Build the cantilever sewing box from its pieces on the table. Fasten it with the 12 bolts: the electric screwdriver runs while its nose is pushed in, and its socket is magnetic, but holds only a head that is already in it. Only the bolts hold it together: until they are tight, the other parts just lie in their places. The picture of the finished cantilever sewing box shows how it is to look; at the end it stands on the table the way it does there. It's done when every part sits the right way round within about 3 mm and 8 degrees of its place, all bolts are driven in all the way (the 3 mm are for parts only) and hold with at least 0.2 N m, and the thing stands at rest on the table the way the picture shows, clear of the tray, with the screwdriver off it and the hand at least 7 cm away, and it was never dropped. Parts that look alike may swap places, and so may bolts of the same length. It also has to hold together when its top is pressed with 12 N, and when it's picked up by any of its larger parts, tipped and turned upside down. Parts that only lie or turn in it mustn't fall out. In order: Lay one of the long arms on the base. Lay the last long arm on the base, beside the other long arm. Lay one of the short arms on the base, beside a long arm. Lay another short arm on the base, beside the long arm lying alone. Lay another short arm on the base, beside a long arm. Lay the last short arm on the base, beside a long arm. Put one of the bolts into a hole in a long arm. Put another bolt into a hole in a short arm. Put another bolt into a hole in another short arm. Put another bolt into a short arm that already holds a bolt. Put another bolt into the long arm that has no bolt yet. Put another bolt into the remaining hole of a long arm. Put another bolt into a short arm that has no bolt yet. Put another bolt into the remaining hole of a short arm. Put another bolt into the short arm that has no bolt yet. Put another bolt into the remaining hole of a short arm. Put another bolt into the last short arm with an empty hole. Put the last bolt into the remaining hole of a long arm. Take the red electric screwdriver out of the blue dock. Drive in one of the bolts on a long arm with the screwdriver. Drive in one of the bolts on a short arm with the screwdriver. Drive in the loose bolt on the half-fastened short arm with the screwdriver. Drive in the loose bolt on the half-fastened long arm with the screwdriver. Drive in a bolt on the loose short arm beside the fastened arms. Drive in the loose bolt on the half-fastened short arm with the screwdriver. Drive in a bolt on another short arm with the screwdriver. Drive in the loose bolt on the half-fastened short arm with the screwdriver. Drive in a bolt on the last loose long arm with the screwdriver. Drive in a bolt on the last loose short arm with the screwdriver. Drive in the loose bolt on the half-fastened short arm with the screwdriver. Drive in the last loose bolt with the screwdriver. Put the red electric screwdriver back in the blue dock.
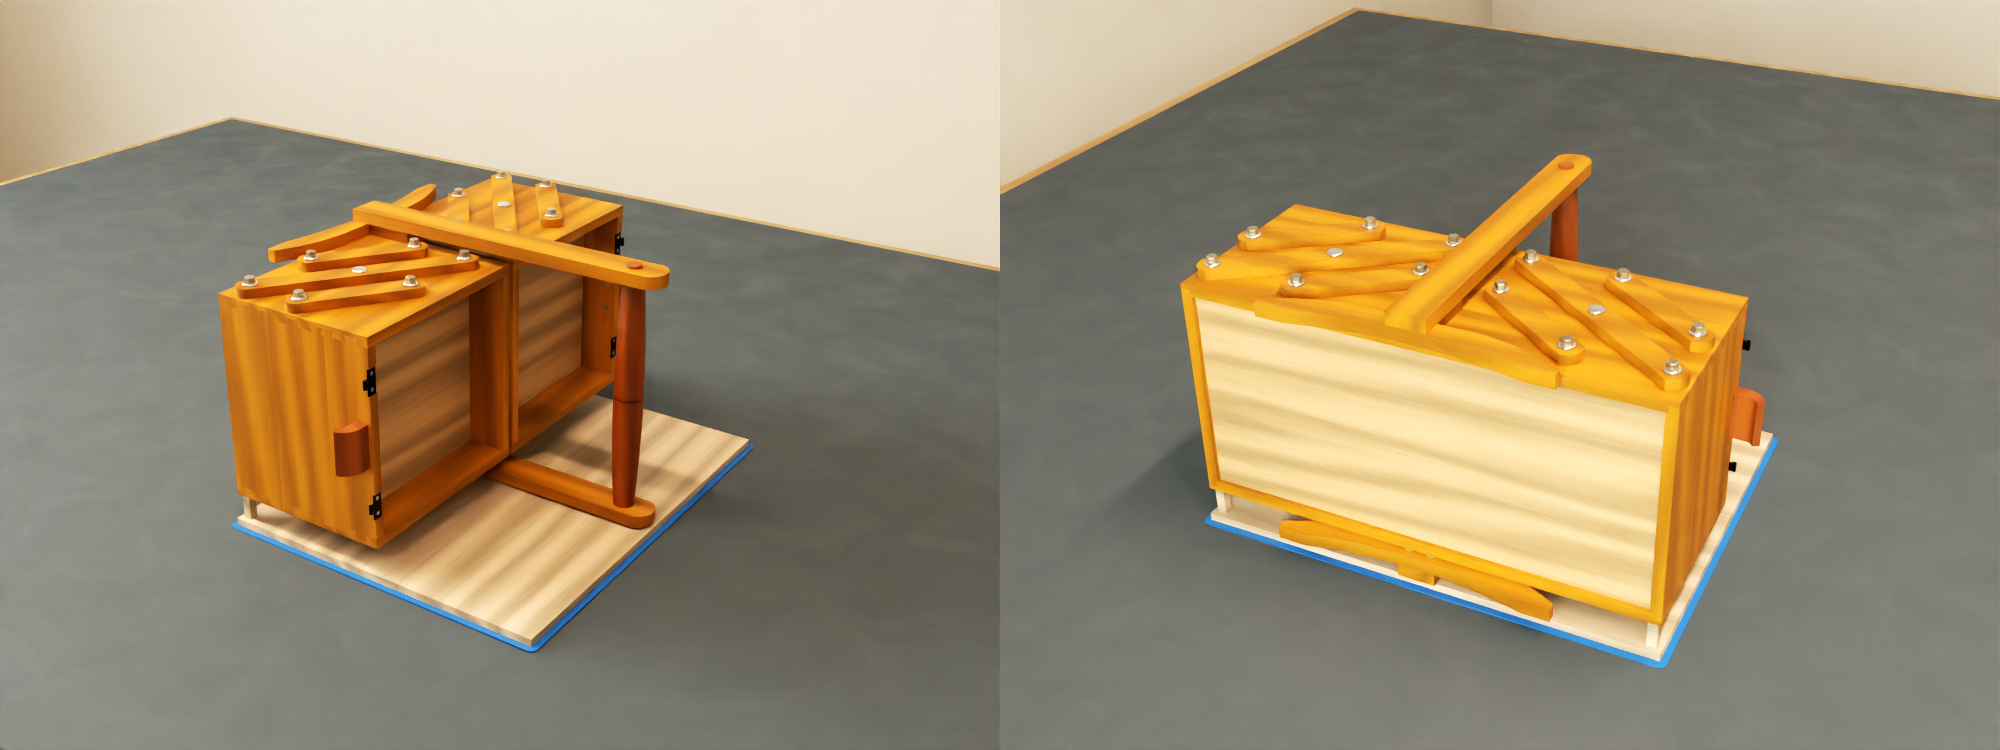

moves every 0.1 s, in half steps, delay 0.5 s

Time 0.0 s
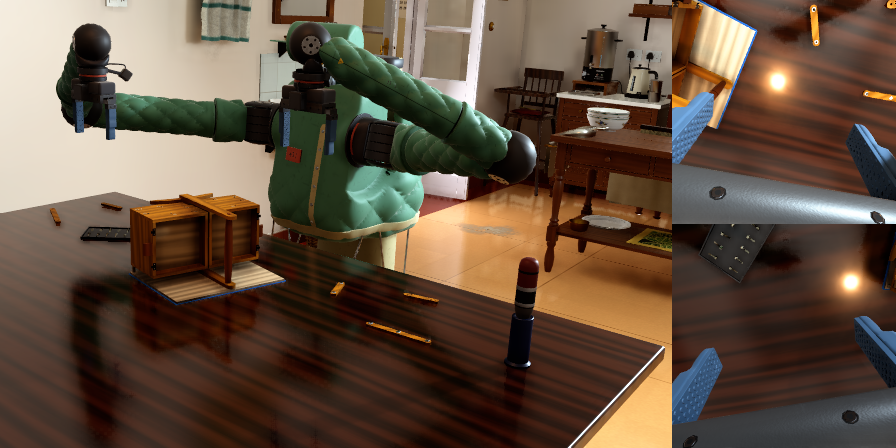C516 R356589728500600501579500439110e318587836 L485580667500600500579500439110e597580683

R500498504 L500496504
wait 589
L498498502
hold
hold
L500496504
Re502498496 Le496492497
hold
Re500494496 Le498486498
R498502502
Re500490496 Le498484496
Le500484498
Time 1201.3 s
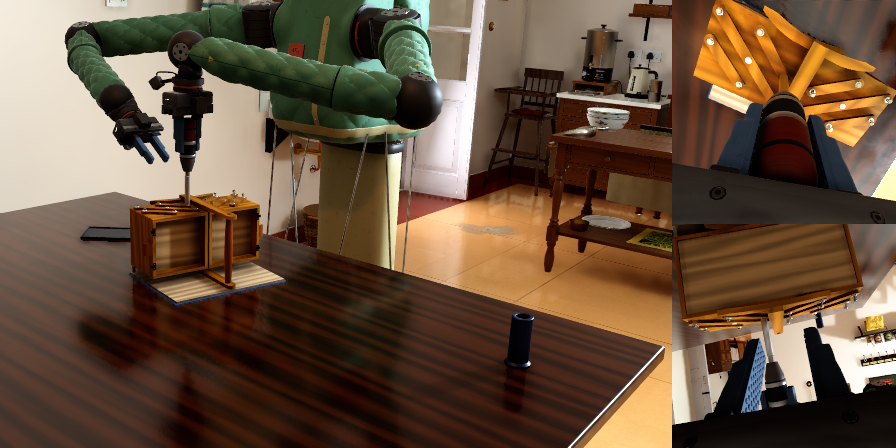C516 R395603728560556443569500573033e311542872 L418589691499600500561500579035e543551673

hold
hold
hold
hold
hold
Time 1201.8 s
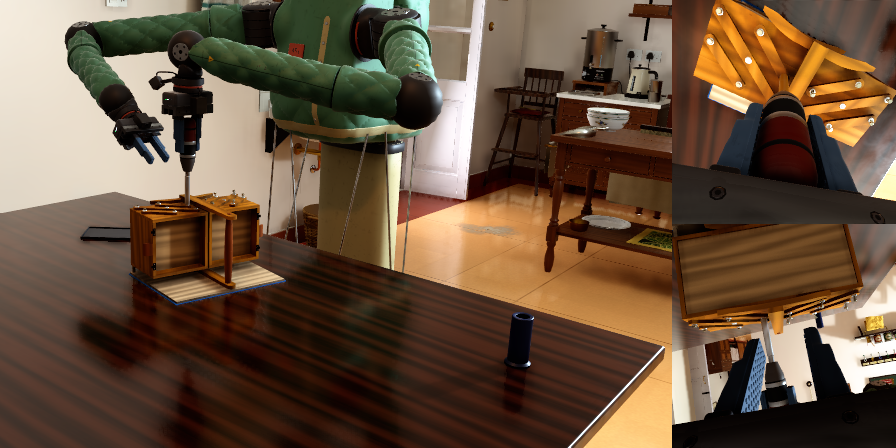C516 R395603728560556443569500573033e311542872 L418589691499600500561500579035e543551673

hold
hold
hold
hold
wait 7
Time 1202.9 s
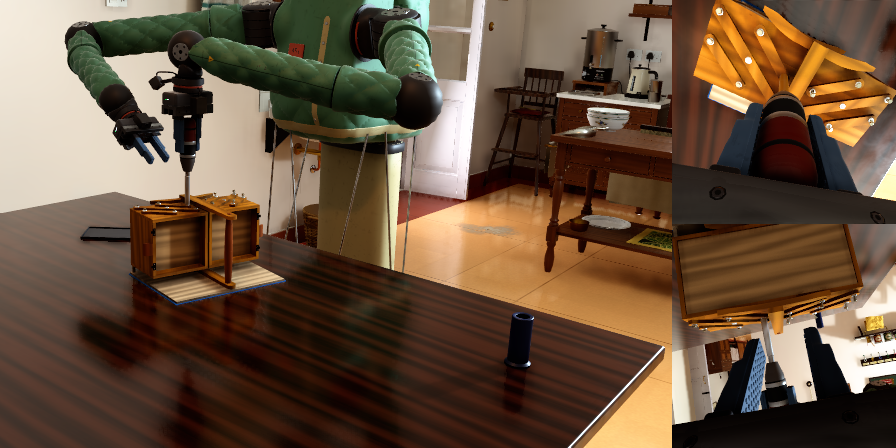C516 R395603728560556443569500573033e311542872 L418589691499600500561500579035e543551673

hold
hold
hold
hold
hold
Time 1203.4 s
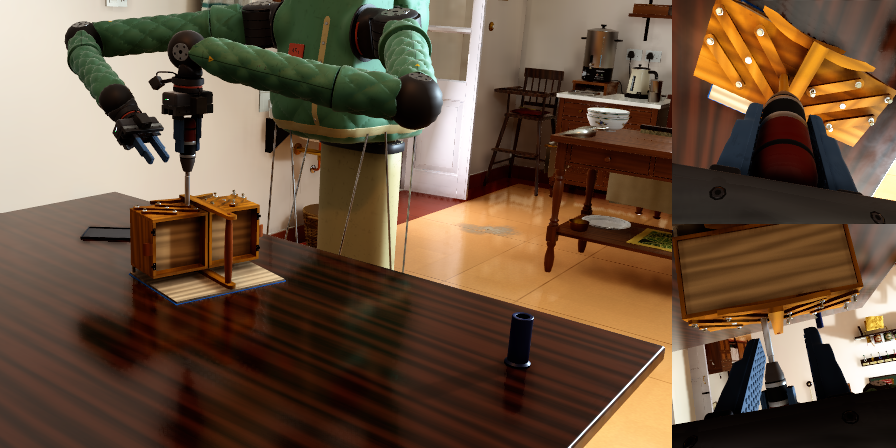C516 R395603728560556443569500573033e311542872 L418589691499600500561500579035e543551673

hold
hold
hold
hold
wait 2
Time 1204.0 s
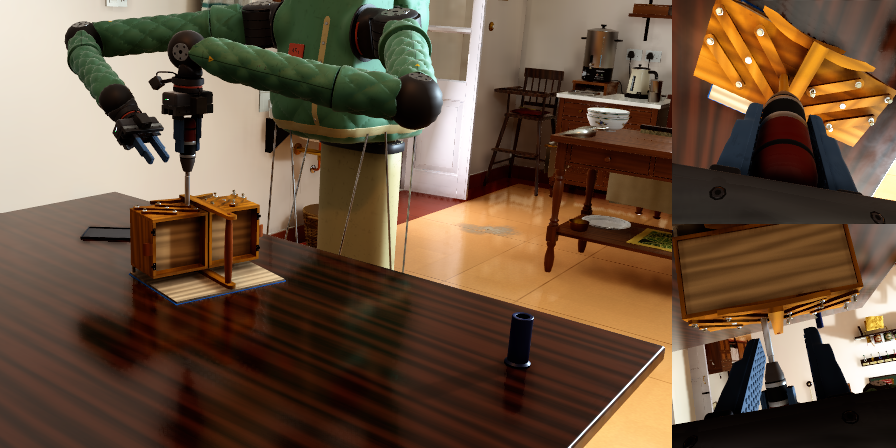C516 R395603728560556443569500573033e311542872 L418589691499600500561500579035e543551673

hold
hold
hold
hold
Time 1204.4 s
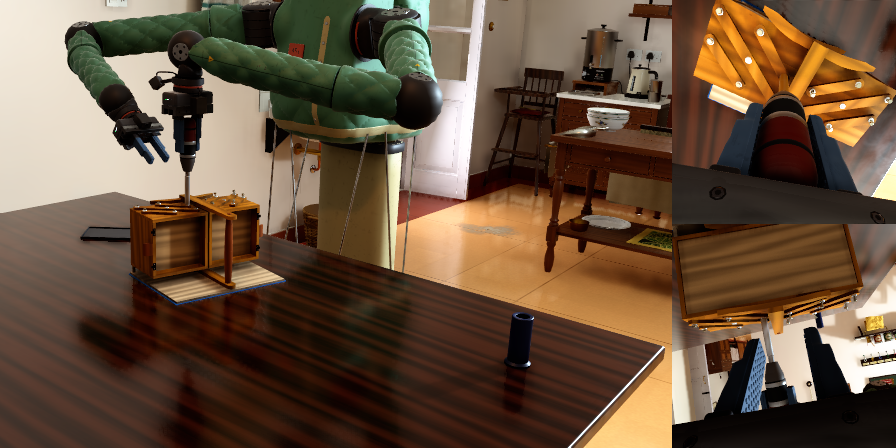C516 R395603728560556443569500573033e311542872 L418589691499600500561500579035e543551673

hold
hold
hold
hold
hold
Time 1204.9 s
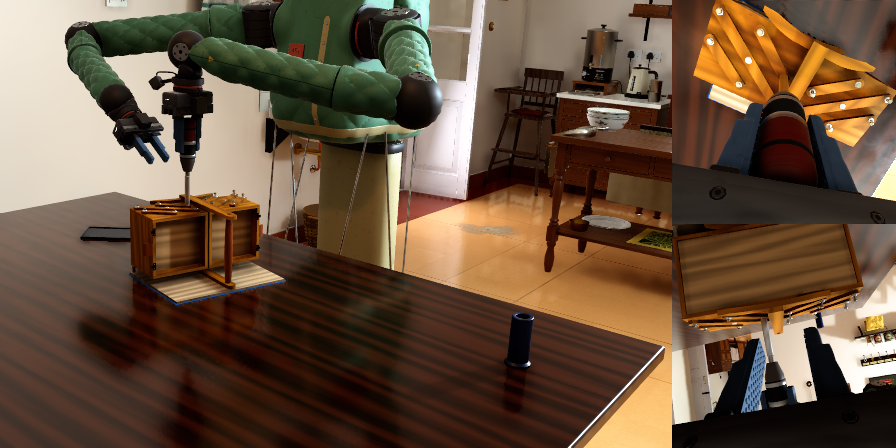C516 R395603728560556443569500573033e311542872 L418589691499600500561500579035e543551673

hold
hold
hold
hold
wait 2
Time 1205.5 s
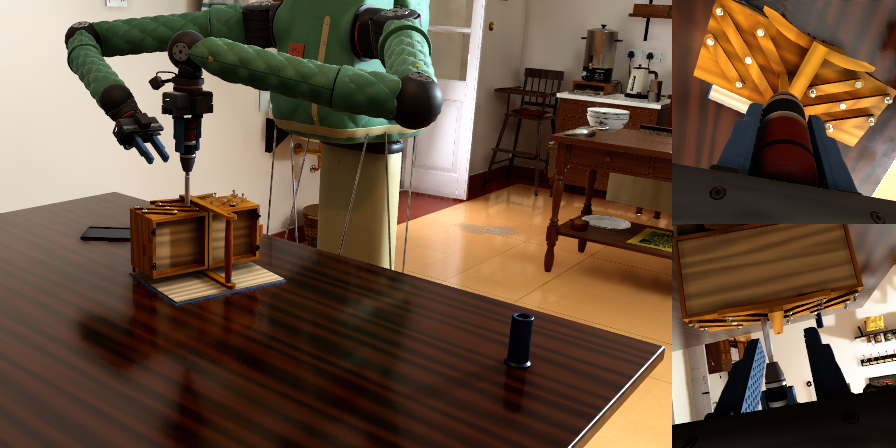C516 R395603728560556443569500573033e311542872 L418589691499600500561500579035e543551673

hold
hold
hold
hold
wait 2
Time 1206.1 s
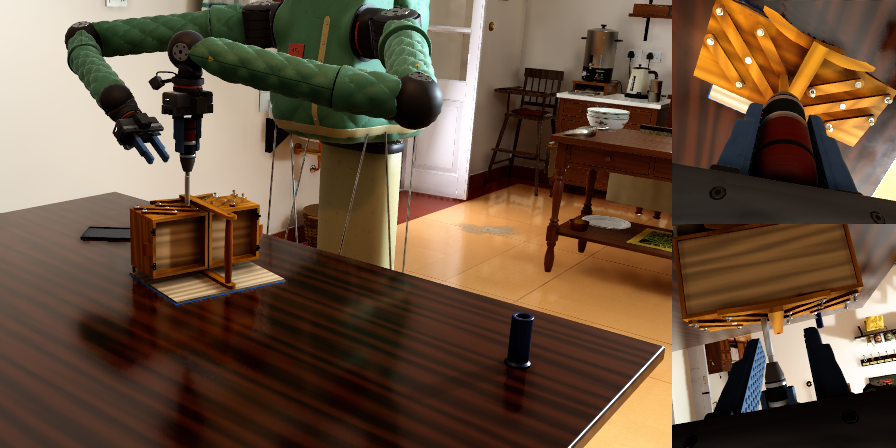C516 R395603728560556443569500573033e311542872 L418589691499600500561500579035e543551673

hold
hold
hold
L504488502
L508470503
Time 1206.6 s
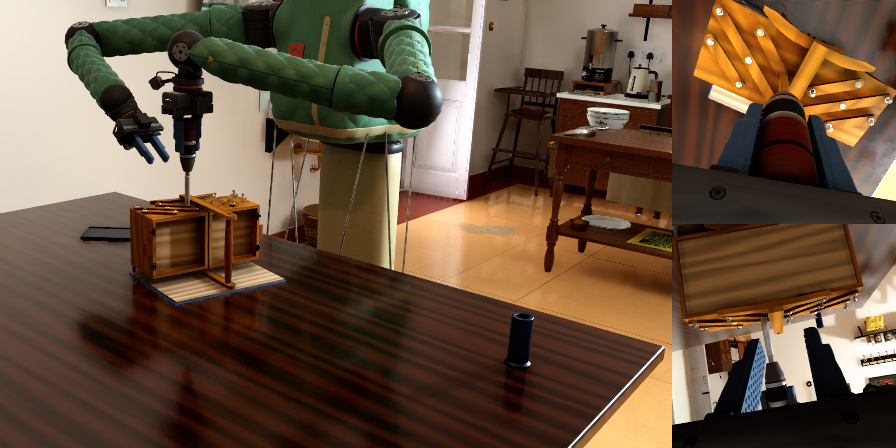C516 R395603728560556443569500573033e311542872 L418589691499600500561500579035e543551673

L528462517
L550462532e530486498
L556474533
L546488527
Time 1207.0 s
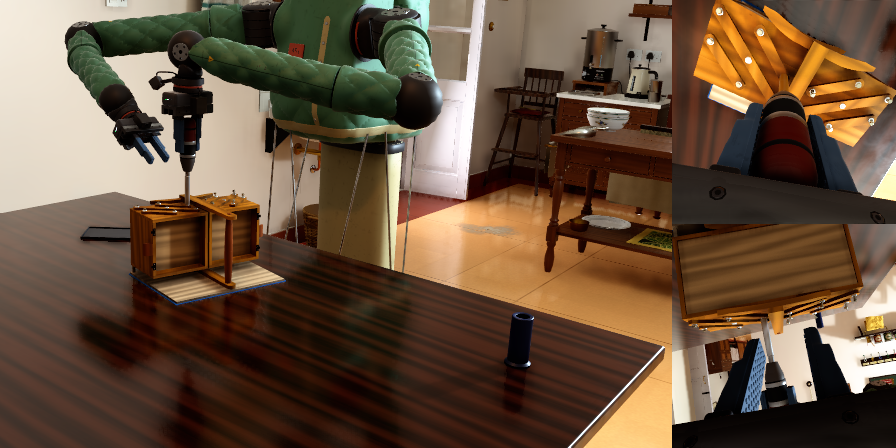C516 R395603728560556443569500573033e311542872 L418588691499600500561500579035e543551673

L526498515
L509498505
hold
hold
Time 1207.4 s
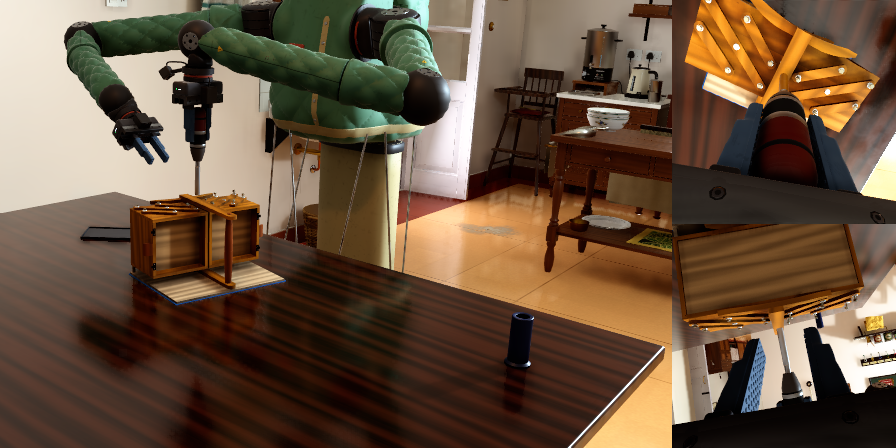C516 R395603728560556443569500573033e311541872 L425582695499600500561500579035e547548673

hold
hold
hold
hold
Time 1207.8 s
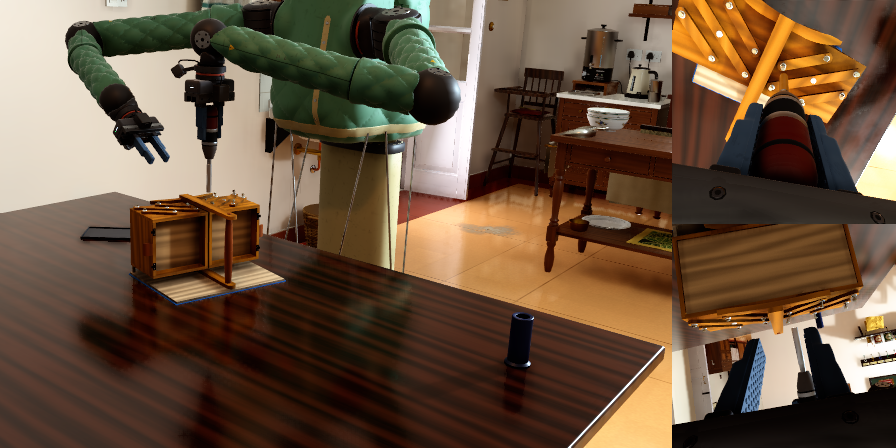C516 R395603728560556443569500573033e311541872 L429582697500600500561500579035e551548673

hold
hold
hold
hold
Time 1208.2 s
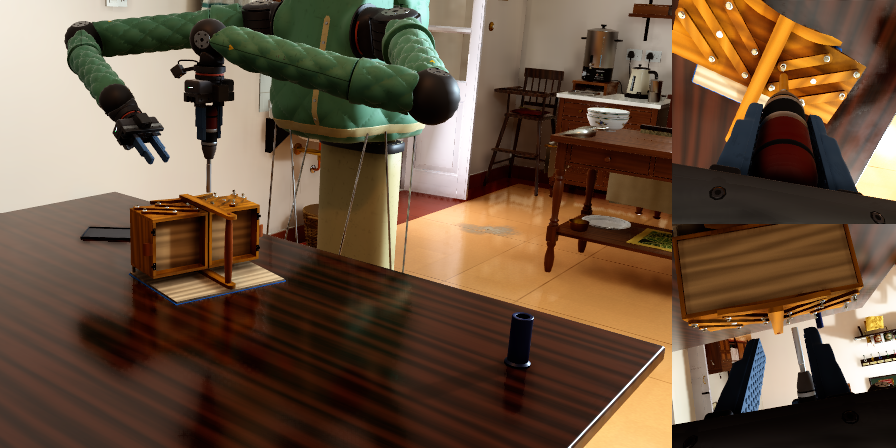C516 R395603728560556443569500573033e311541872 L429582697500600500561500579035e551548673

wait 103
L498500504
L493508505
L491510505
L496508502
L500504502
L502504504
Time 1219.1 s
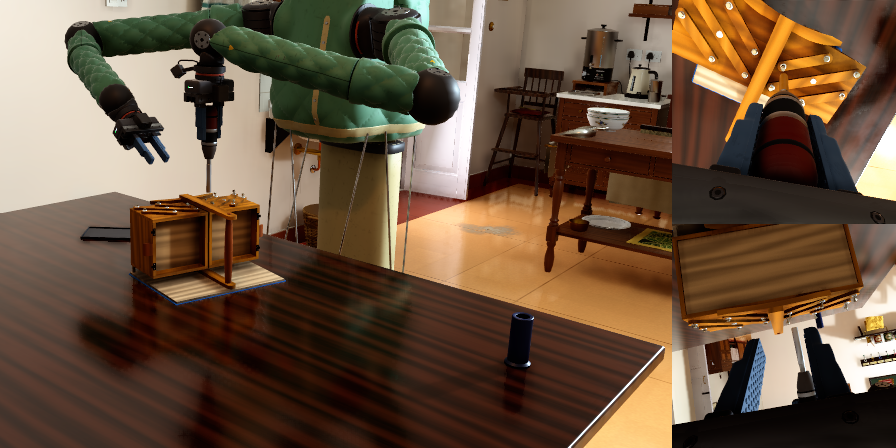C516 R395603728560556443569500573033e311541872 L429582697500600500561500579035e551548673

L502502504
L502500502
L500498500
hold
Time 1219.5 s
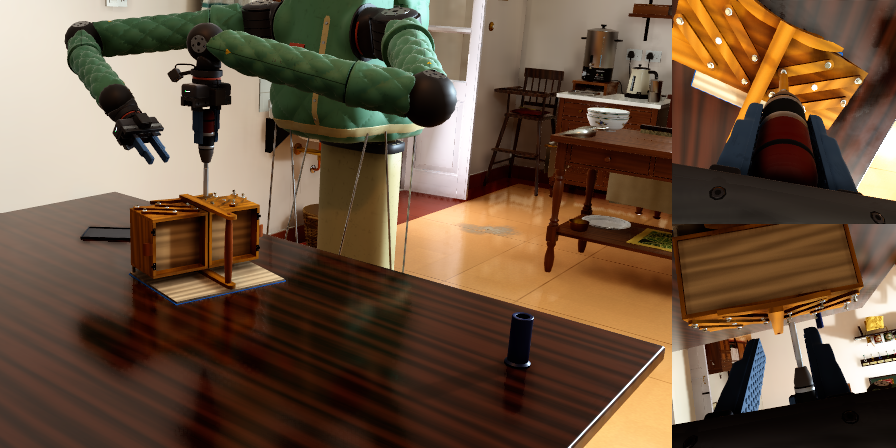C516 R395603728560556443569500573033e311541872 L428585698500600500561500579035e550549673

hold
L500500502
hold
L500502504
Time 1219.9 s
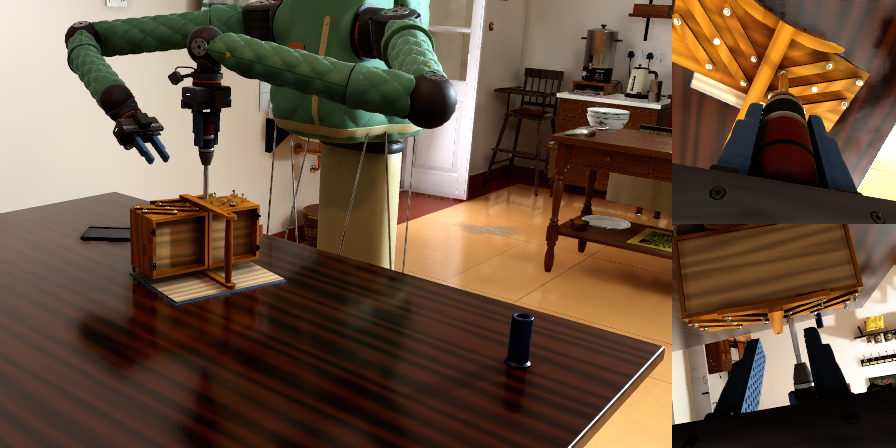C516 R395603728560556443569500573033e311541872 L428586698500600500561500579035e550550673

L502502504
hold
hold
L502502502
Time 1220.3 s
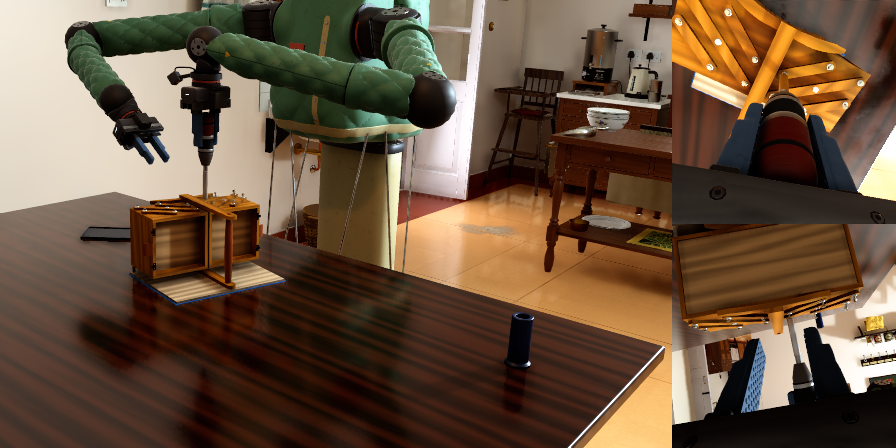C516 R395603728560556443569500573033e311541872 L427586698500600500561500579035e550550673

hold
L502502504
hold
hold
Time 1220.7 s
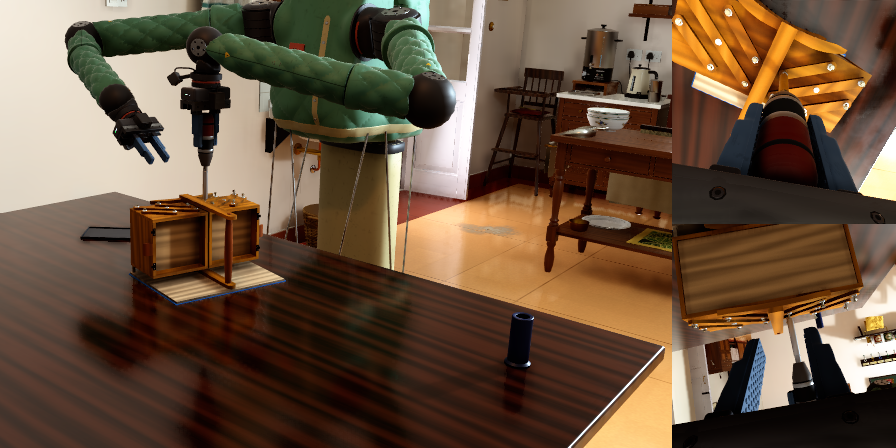C516 R395603728560556443569500573033e311541872 L427586698500600499561501579035e550550673

hold
hold
hold
hold
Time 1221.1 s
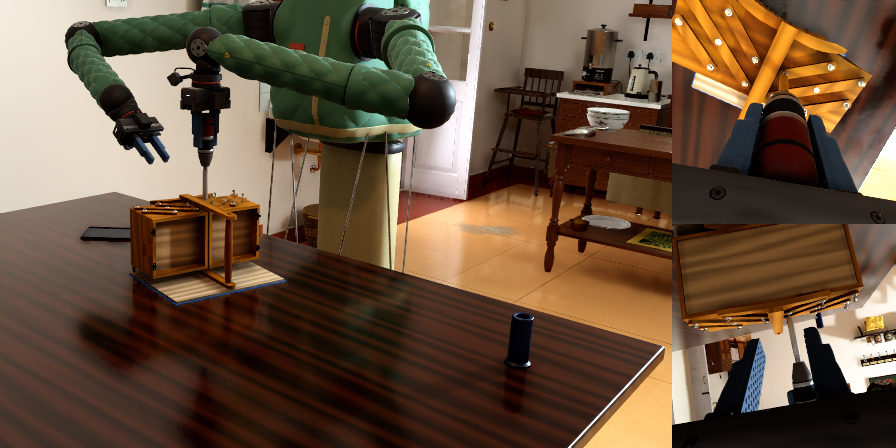C516 R395603728560556443569500573033e311541872 L427587698500600500561501579035e550550673

hold
hold
hold
hold
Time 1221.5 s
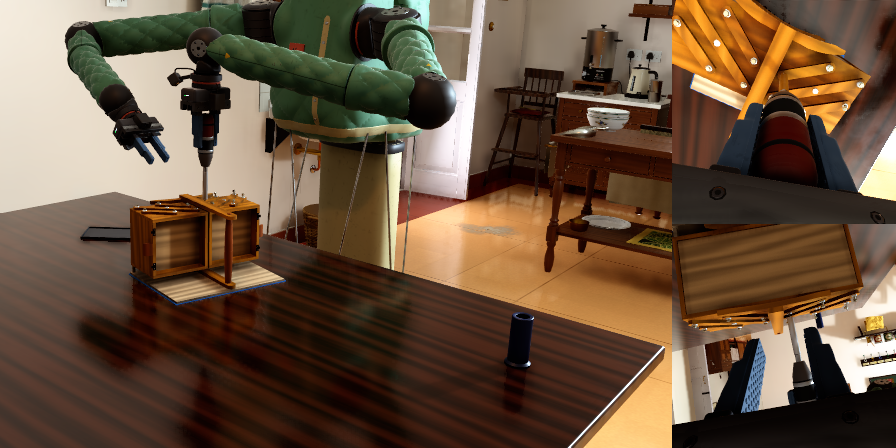C516 R395603728560556443569500573033e311541872 L427587698499600500561500579035e550550673

hold
hold
hold
hold
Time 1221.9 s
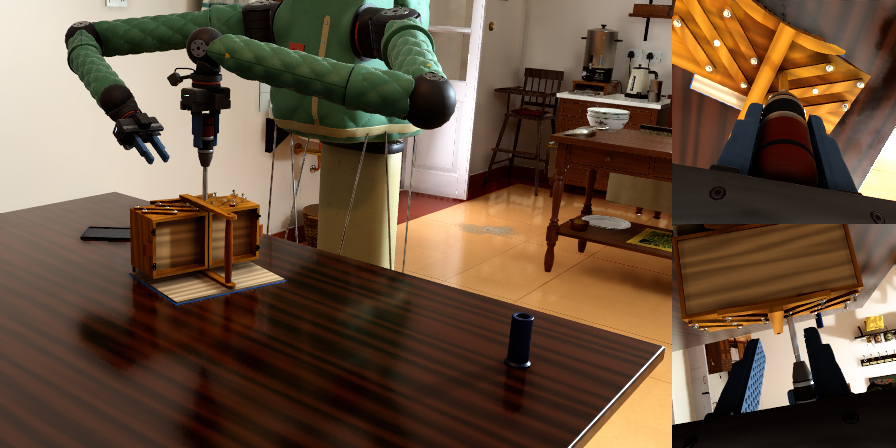C516 R395603728560556443569500573033e311541872 L427587698499600500561500579035e550550673

hold
hold
hold
hold
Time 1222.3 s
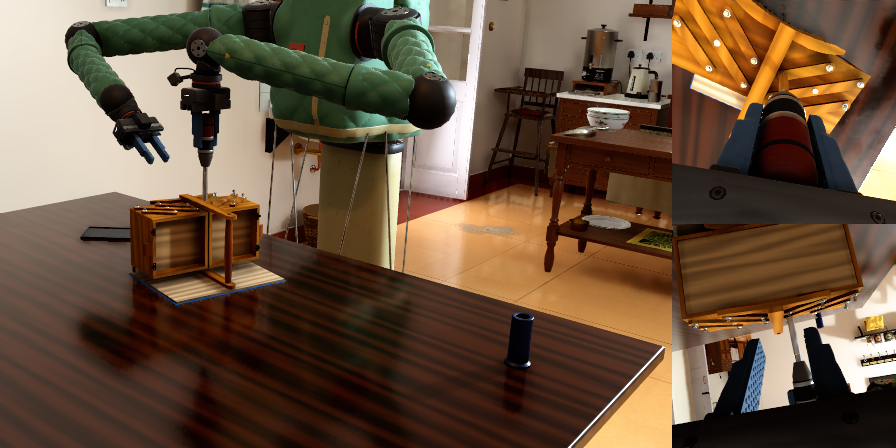C516 R395603728560556443569500573033e311541872 L427587698499600500561500579035e550550673

hold
hold
hold
hold
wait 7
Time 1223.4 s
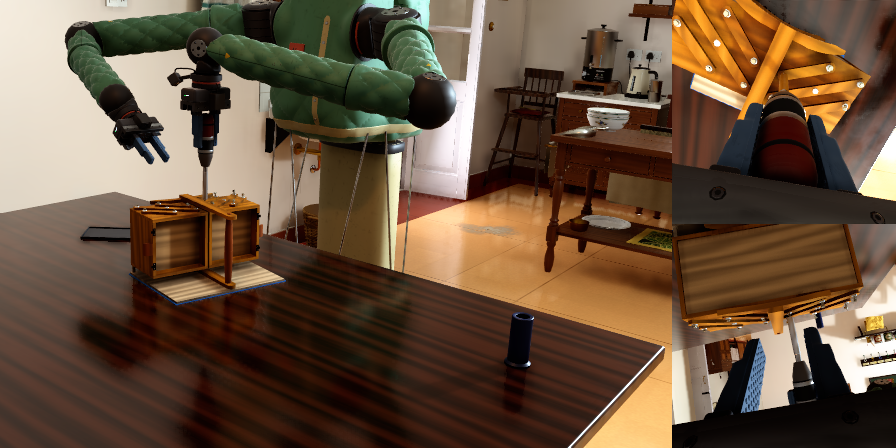C516 R395603728560556443569500573033e311541872 L427587698499600500561500579035e550550673

hold
hold
hold
hold
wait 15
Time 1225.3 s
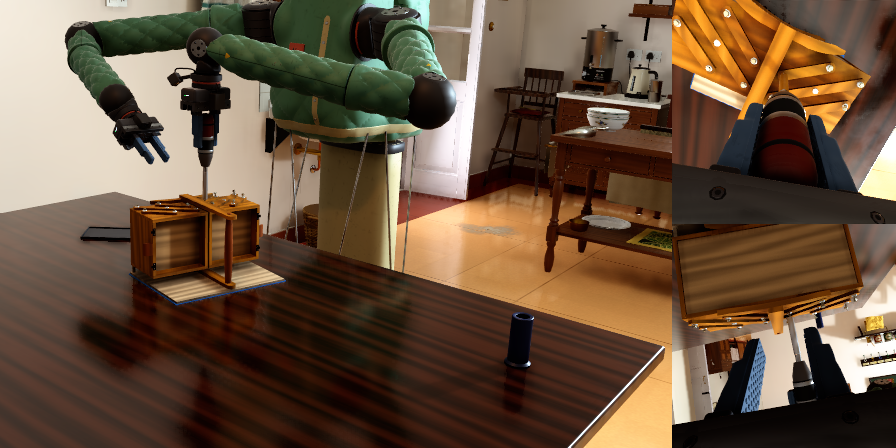C516 R395603728560556443569500573033e311541872 L427587698499600500561500579035e550550673

hold
hold
hold
hold
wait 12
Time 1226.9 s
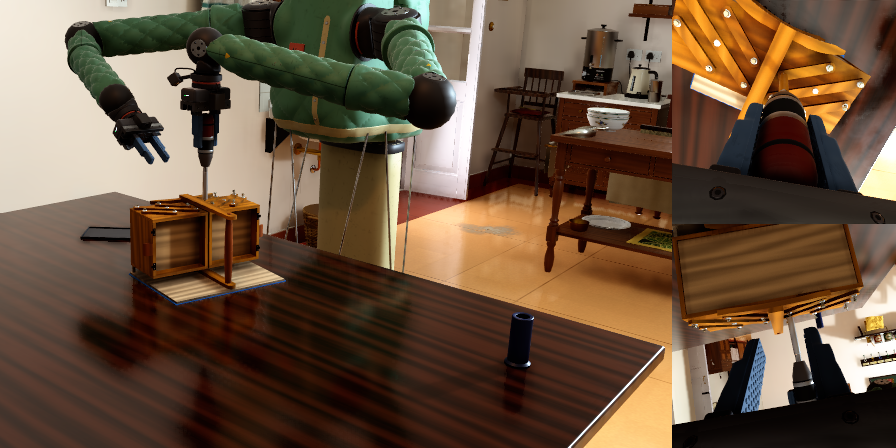C516 R395603728560556443569500573033e311541872 L427587698499600500561500579035e550550673

hold
hold
hold
hold
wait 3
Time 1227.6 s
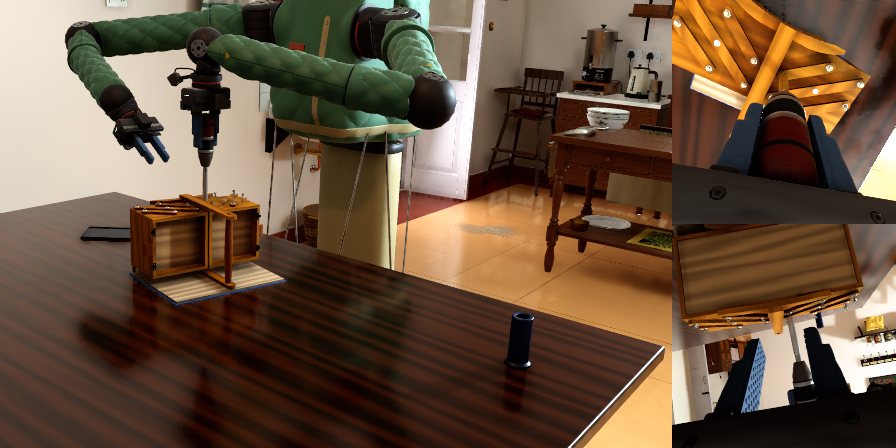C516 R395603728560556443569500573033e311541872 L427587698499600500561500579035e550550673

hold
hold
hold
hold
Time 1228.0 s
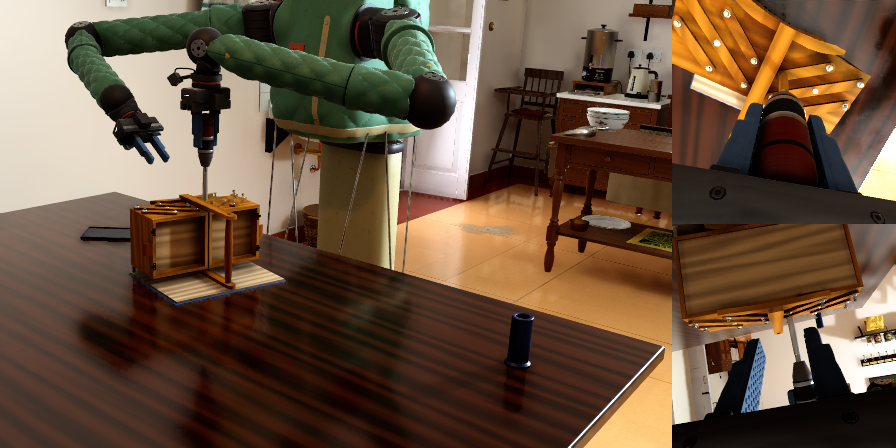C516 R395603728560556443569500573033e311541872 L427587698499600500561500579035e550550673

hold
hold
hold
hold
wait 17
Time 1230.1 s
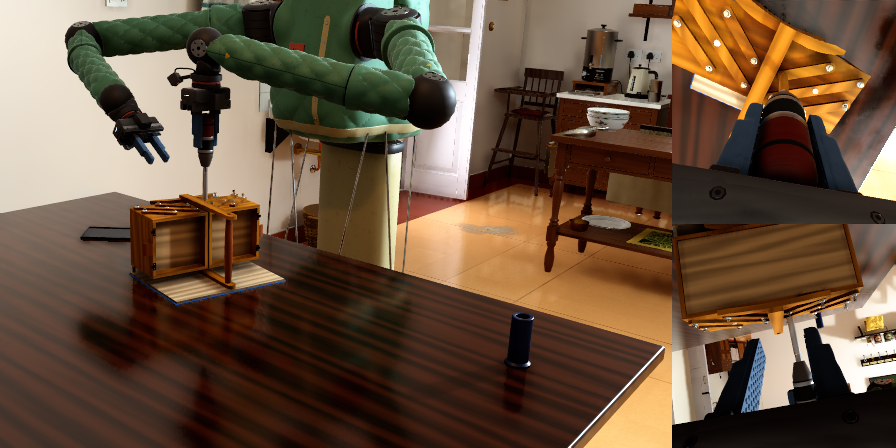C516 R395603728560556443569500573033e311541872 L427587698499600500561500579035e550550673

hold
hold
hold
hold
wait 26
